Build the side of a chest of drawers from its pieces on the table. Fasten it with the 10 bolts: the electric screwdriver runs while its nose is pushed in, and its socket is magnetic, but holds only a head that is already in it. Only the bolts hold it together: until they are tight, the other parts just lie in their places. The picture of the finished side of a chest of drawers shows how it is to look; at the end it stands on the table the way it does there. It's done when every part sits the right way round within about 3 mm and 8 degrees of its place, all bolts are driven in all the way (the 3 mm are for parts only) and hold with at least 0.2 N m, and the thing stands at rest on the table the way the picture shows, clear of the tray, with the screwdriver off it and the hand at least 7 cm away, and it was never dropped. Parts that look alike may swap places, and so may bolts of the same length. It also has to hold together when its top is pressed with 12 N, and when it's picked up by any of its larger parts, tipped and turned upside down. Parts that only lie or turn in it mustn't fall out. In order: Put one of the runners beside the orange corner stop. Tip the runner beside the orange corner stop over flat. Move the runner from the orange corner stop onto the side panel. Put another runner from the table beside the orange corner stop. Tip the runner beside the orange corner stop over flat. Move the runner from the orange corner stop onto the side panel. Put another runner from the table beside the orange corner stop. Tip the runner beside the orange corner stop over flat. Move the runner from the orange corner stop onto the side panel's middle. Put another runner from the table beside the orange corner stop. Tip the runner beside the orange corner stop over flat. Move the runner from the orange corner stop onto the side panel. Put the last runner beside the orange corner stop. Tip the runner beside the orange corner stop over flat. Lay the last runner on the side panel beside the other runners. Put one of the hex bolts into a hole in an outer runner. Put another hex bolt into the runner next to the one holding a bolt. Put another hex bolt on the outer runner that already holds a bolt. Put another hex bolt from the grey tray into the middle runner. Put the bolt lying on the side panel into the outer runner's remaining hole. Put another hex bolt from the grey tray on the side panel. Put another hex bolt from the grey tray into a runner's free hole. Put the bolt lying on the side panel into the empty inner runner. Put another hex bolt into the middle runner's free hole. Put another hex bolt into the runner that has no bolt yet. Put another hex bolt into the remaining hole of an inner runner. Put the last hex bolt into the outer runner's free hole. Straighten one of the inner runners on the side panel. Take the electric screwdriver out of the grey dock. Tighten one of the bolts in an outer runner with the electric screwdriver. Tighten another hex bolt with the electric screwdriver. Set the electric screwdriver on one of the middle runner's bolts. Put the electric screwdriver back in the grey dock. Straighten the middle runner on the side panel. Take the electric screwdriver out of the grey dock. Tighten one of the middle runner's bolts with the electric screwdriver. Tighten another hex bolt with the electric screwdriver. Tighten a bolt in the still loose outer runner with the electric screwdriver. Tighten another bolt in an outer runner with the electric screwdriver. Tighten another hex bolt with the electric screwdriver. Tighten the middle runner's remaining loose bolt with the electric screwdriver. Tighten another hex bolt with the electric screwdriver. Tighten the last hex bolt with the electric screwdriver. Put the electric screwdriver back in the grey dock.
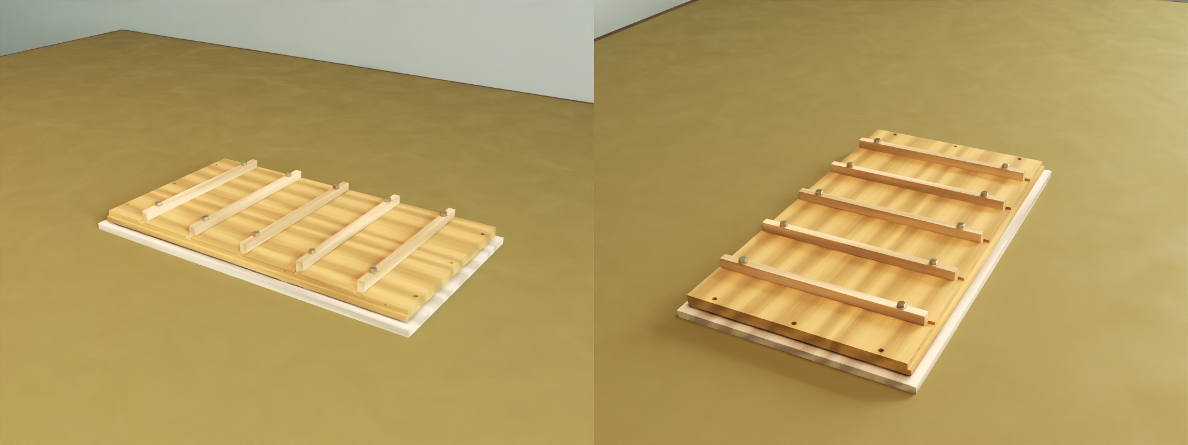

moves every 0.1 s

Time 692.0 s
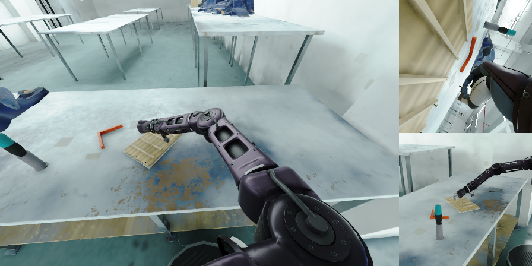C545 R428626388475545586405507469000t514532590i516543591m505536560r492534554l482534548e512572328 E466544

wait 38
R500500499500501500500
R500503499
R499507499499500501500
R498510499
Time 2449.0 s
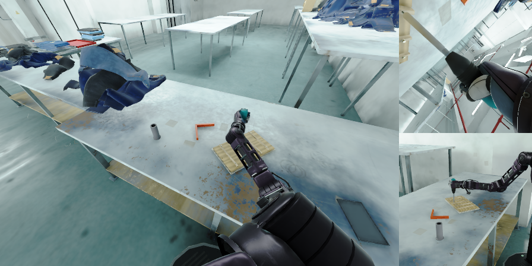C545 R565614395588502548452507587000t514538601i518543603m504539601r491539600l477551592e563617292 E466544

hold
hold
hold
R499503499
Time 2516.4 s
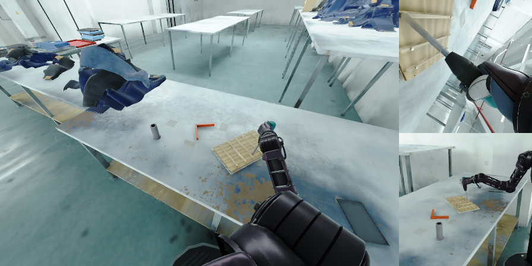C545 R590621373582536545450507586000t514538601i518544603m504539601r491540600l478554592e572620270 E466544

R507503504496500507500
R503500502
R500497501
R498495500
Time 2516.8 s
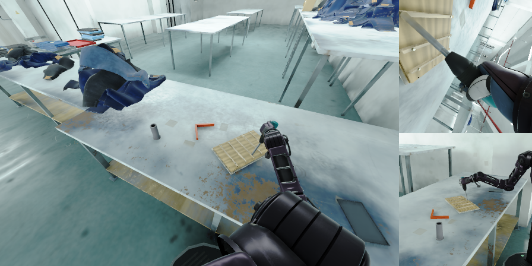C545 R592622374579543543450507586000t515538601i518544603m504539601r491540600l478554592e574618272 E466544

hold
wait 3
R499499499500500501500
hold
hold
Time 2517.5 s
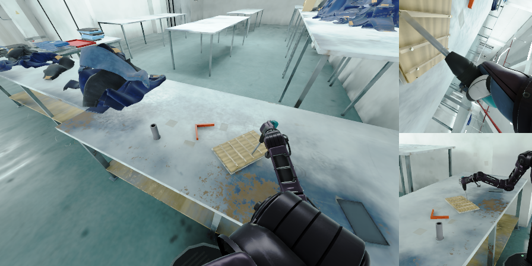C545 R592622374579543543450506586000t515538601i518544603m504539601r491540600l478554592e574618272 E466544

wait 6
R499496499
R499490499
R498486498501500499500
R494485496502500495500
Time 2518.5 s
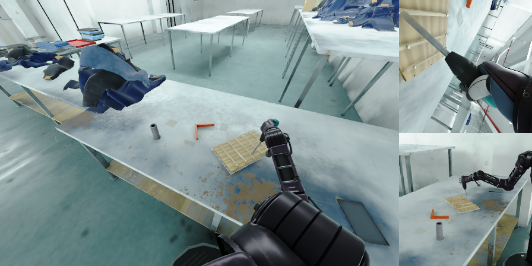C545 R592619374580542544450506586000t515538601i518544603m504539601r491540600l478554592e575617272 E466544

R489486494504500491500
R484487492507500488500
R481487490508500486500
R480487488508500485500
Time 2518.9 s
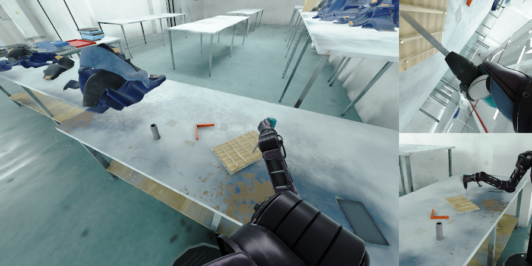C545 R587613371585524547451507587000t515538601i518544603m504539601r491540600l478554592e571621269 E466544

R481488489508500486500
R484490491507500488500
R488492493505500490500
R493494496
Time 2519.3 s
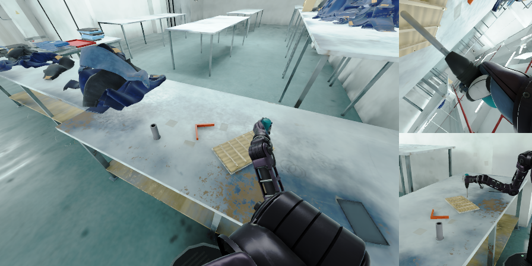C545 R581608367588504548452507587000t515538601i518544603m504539601r491540600l478554592e564625264 E466544

hold
hold
hold
hold
hold
hold
hold
hold
hold
hold
hold
hold
hold
hold
hold
Rl501499500
hold
hold
Rl500499500
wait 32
Rt505520490
hold
hold
hold
hold
hold
hold
hold
hold
hold
hold
hold
hold
hold
hold
hold
hold
hold
hold
hold
hold
hold
hold
Rl500499500
hold
Rt505519490
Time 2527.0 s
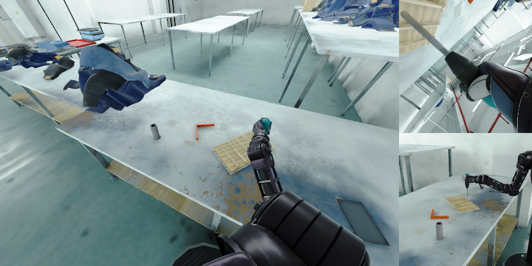C545 R580608367588502548452507587000t515538601i518544603m504539601r491540600l478554592e564625264 E466544

B502502497
B512508486
B525515471
B533520460
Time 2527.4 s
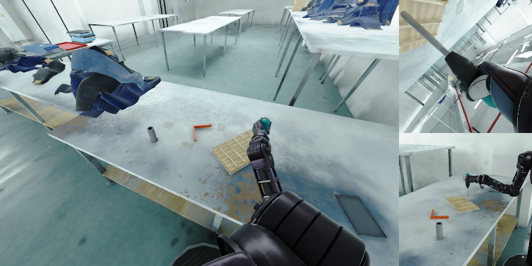C545 R579608367588502548452507587000t515538601i518544603m504539601r491540600l478554592e564626265 E466544

B534521460
B527517468
B513509484
Rl500498500 B508507488
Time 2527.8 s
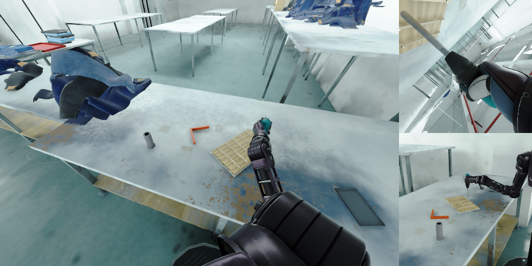C545 R581608367588502548452507587000t515538601i518544603m504539601r491540600l478554592e566625264 E466544

Rt504519491 B516514478
B526523464
R491498501500500499500 B531526459
B527523465
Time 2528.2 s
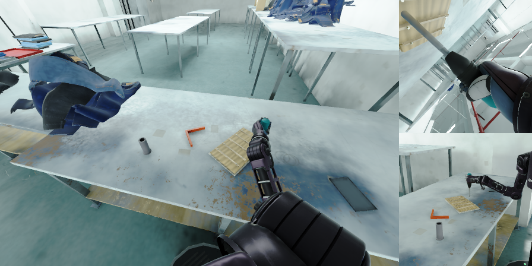C545 R580607367588502548452507587000t515538601i518544603m504539601r491540600l477553592e564626264 E466544

B516514478
hold
hold
hold
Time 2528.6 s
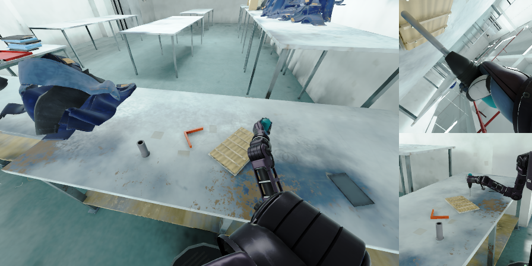C545 R581608367588502548452507587000t515538601i518544603m504539601r491540600l477553592e564626264 E466544

hold
hold
hold
hold
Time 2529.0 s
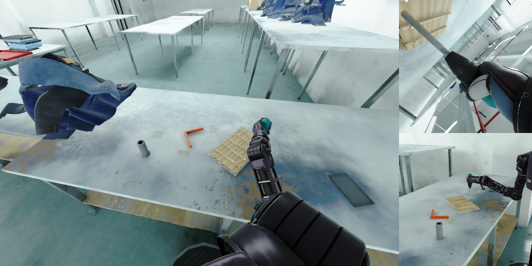C545 R580608367588502548452507587000t515538601i518544603m504539601r491540600l477553592e564626264 E466544

hold
Rl501498499
hold
Rl501499500
Ri498479487l500501500 E502499
E518492
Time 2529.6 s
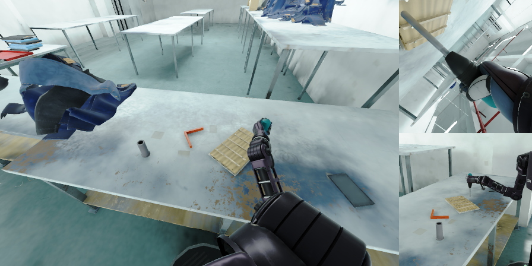C545 R580608367588502548452507588000t514538601i518544603m504539601r491540600l478553592e564626264 E466544

E547480
Rt505520490 E580466
Ri498480488 E601457
E604456
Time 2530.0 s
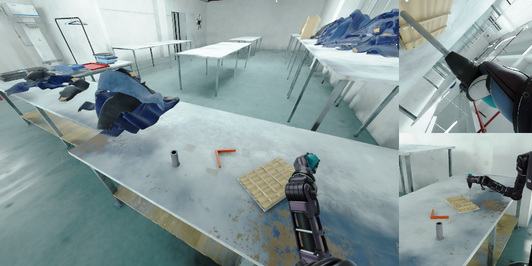C537 R622611332599502516484507598000t514538601i518543603m504539601r491540600l478553591e572629240 E486536

E587463
Ri498480488 E556476
hold
Rt506520490
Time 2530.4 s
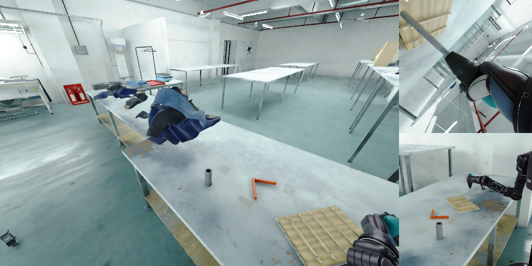C531 R643613299600502492508507599000t514538601i518543603m504539601r491540600l478553591e573631222 E499530

hold
Rl499500500
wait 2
Rl500499500
R498499501500499500500
R493498504500496500500l501499500
